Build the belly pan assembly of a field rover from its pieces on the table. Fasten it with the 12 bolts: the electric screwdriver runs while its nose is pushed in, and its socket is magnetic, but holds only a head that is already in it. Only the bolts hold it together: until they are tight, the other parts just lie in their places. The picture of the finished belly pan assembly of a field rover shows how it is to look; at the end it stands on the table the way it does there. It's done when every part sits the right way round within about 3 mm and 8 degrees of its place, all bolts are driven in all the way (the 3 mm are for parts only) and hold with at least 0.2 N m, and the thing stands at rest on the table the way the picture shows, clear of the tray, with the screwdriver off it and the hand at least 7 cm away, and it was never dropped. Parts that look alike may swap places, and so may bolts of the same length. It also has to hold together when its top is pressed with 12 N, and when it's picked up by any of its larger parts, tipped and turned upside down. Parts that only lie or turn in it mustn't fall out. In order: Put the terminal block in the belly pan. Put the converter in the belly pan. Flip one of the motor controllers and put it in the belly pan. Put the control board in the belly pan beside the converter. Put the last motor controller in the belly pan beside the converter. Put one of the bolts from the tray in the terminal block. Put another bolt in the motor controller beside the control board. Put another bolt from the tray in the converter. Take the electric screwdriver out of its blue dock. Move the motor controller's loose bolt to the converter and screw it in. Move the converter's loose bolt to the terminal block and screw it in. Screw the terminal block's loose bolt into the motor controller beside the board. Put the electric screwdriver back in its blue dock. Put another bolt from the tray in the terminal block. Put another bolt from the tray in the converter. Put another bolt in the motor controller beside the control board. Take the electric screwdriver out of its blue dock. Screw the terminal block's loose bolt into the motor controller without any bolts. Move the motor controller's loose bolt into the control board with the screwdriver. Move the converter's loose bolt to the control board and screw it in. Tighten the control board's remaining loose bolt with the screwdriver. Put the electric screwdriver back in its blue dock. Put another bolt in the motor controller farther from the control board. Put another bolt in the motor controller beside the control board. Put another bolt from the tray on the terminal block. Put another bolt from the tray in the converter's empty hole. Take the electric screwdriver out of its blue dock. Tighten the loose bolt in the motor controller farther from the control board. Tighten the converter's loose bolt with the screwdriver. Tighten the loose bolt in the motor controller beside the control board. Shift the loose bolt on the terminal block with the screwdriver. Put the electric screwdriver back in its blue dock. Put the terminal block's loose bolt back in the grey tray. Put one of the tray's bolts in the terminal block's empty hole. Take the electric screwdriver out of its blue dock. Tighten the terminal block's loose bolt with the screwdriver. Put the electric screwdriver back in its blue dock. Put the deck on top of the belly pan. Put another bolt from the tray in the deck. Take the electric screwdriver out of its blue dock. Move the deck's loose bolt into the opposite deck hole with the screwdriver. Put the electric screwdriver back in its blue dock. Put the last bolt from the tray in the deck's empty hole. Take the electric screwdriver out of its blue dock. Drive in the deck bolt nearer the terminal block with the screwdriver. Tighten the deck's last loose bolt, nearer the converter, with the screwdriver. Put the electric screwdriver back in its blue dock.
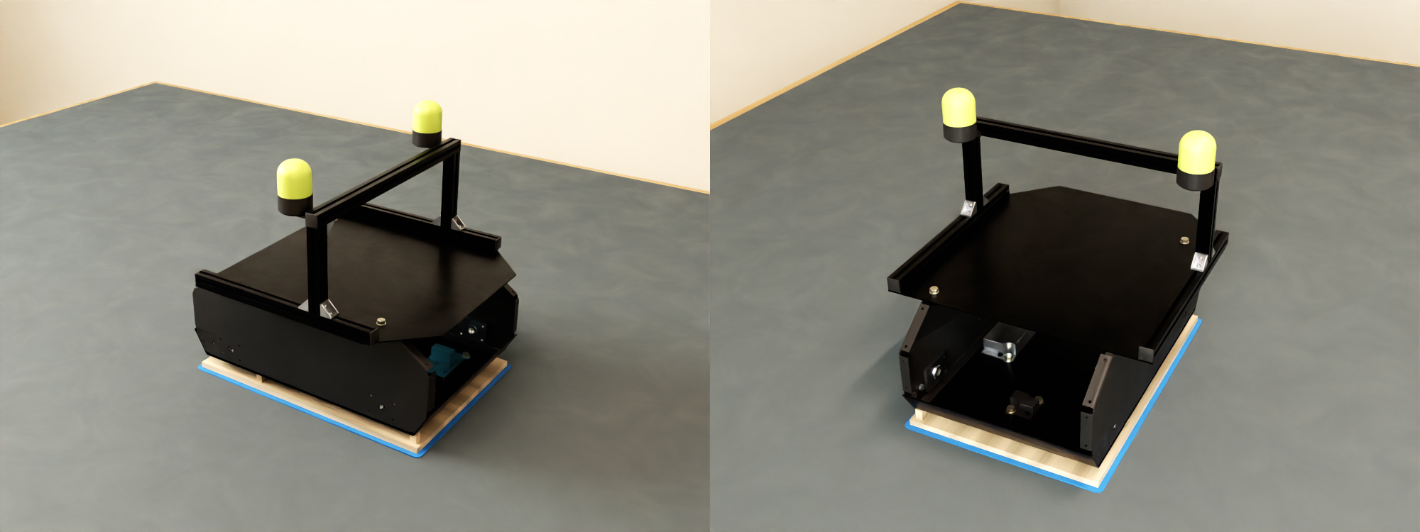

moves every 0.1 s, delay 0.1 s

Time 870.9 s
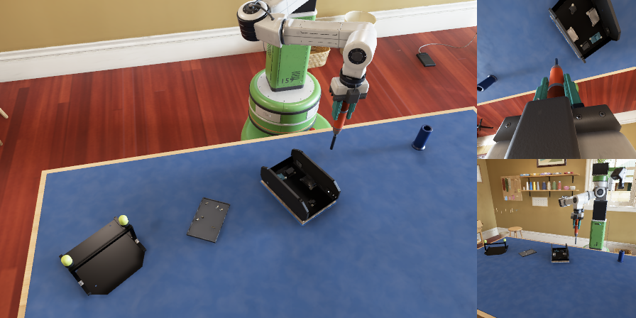C548 R584698471499600500401499485030e516650523

R550496517500489500500e523482470
R551496517500489499500
R552497517500489499500
R551496517500489500500e535499471
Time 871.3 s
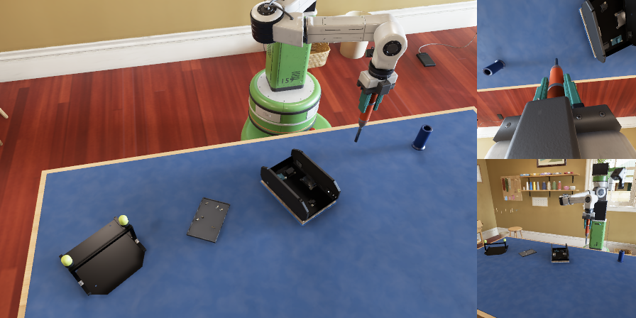C548 R606697478499600499405499469030e526645510

R550495517500489500500
R550495517500489500500
R550495517500489499500
R551495516500489499500e545496478
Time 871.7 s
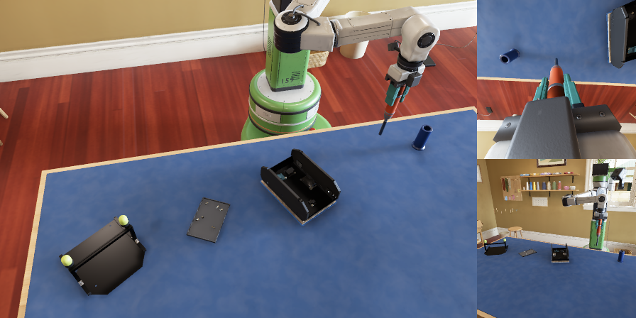C548 R627695485499600499411499453030e543645498

R551496516500489500500
R551496516500489500500
R551496516500489499500
R550497516500489499500e550496490
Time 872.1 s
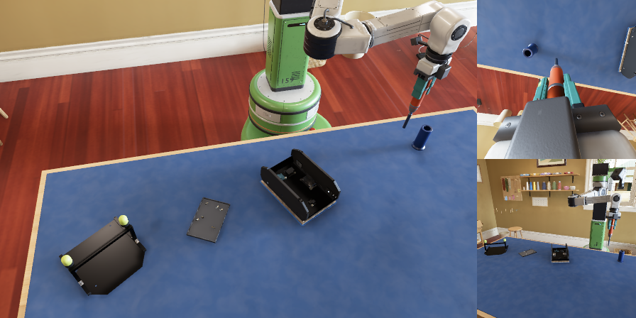C548 R649694492500600499420499440030e564643490

R548500515500489500500
R541505513500491500500
R525514509500494499500
R510517504
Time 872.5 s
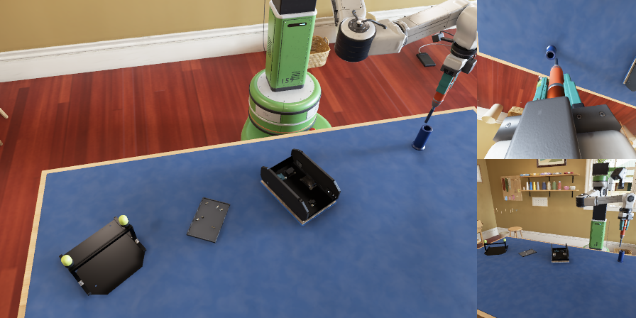C548 R669695499500600500431500428030e585643487

R502511502
R500503501
hold
hold
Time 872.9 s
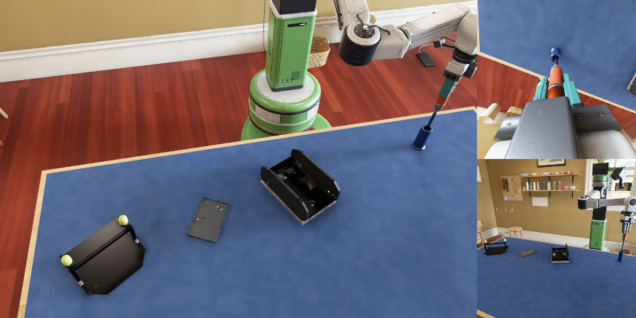C548 R672700500501600500432500427030e587646487

hold
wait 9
R500502500
R499512500e499504501
R499523501
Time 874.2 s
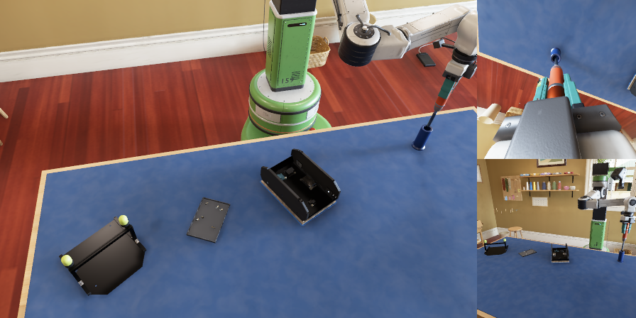C548 R672702500500600500432500427030e587647488

R500530501
R500532501
R500529501
R500523501e500510503
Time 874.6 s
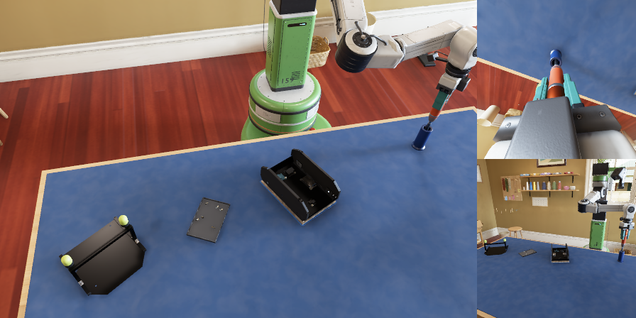C548 R672716500500600500432500427030e586655490

R499515500
R499510500
R499509500
R500509500
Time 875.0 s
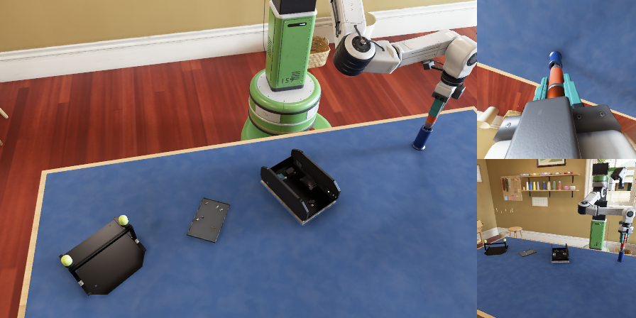C548 R672721500501600500432500427030e586657490

R500509499
R500508500
R499504500499500500500
hold
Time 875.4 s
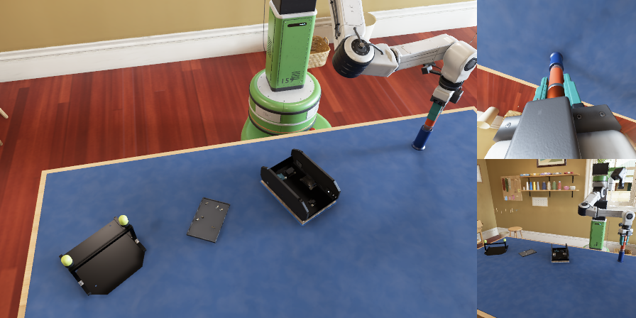C548 R672725500502600500432501426030e586660491

hold
hold
hold
R498501499499500501520
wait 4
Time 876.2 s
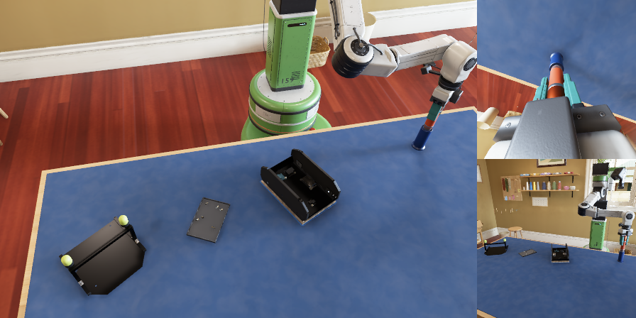C548 R672725500502600500432501426031e586660491

hold
hold
hold
hold
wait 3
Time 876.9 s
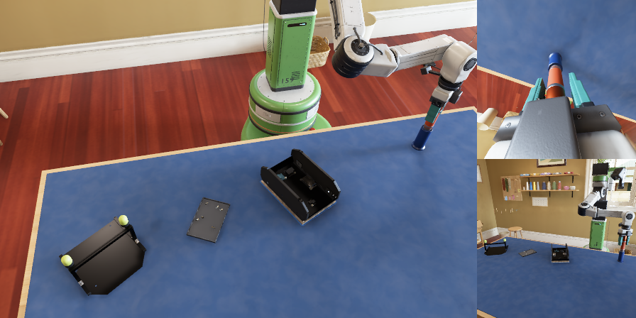C548 R672725500501600499432500426050e586660491

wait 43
R500500500
R500492500
R501482500
R500470500e500482494
R499461501
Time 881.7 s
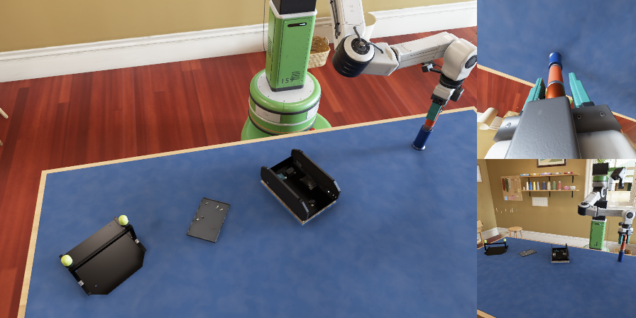C548 R672722500501600499432500426050e586658491

R499459501
R500463500
R501471500
R500479501e502486496
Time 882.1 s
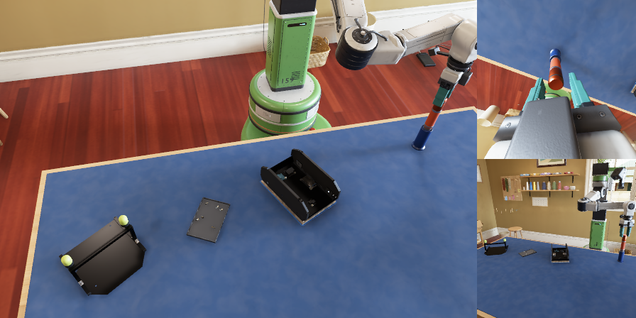C548 R672706500501600499432500426050e586649488

R500488501
R500495501
hold
hold
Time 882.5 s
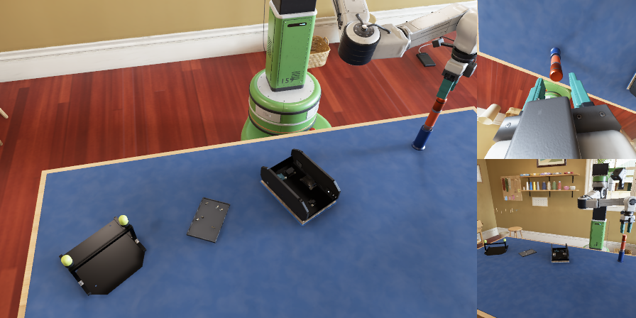C548 R672700500501600499432500426050e586646487

hold
hold
B501497500
B503492500
B505487500
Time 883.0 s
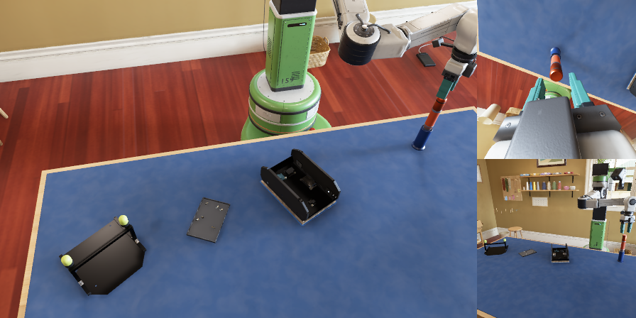C548 R671700500501600499432500426050e585646486

B507481500
B508475500
B510470500
B513465500
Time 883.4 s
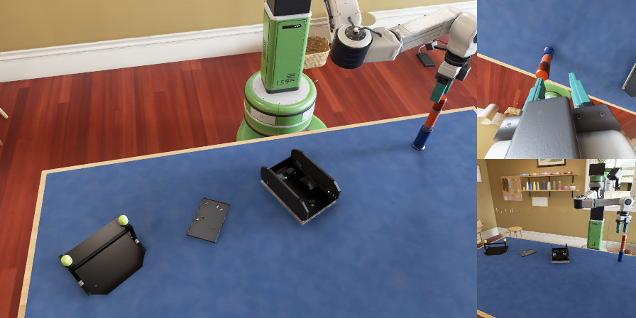C548 R664700495501600499432500426050e578646482

B515460499
B516455499
B517450500
B518446500
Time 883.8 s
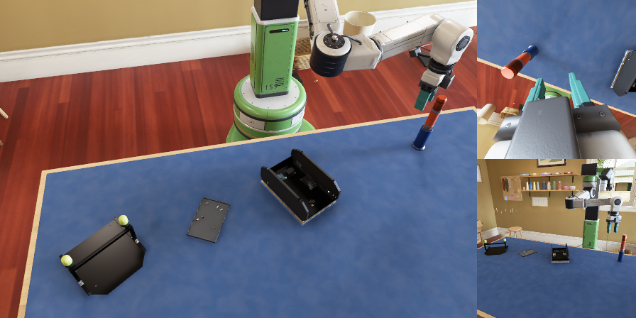C548 R645700484501600499432500427050e557646469

B520443499
B521441499
B522438500
B523435500
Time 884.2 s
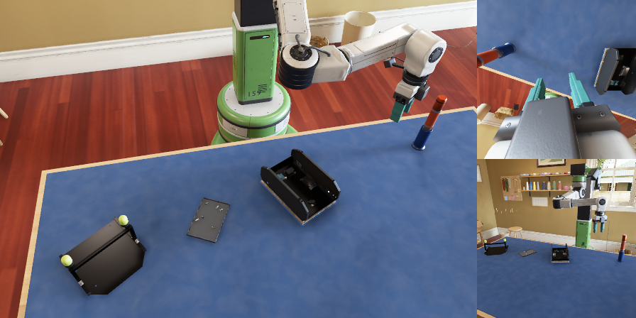C548 R621700469501600499432500427050e533646454

B523434499
B524434499
B524433500
B524432499
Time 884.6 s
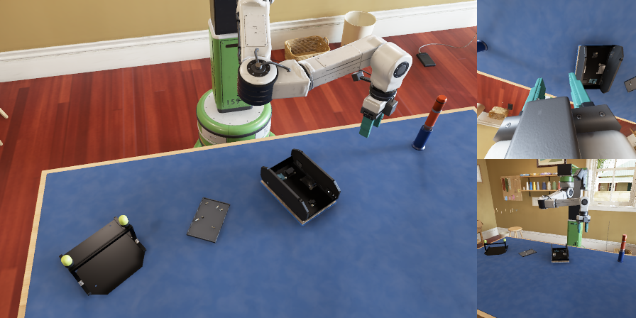C548 R594700453501600499432500427050e505646438

B523433499
B523435500
B523436500
B522438499
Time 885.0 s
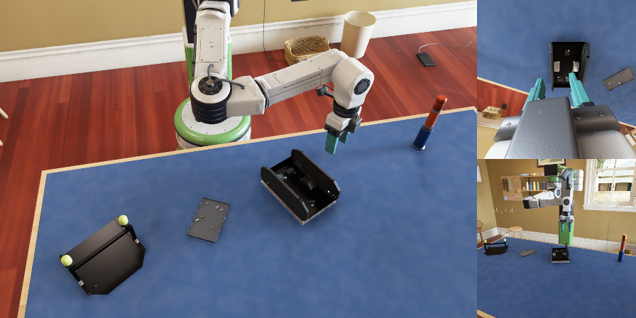C548 R567700437501600499432500427050e478646422

B521441499
B519444500
B518448500
B517452499
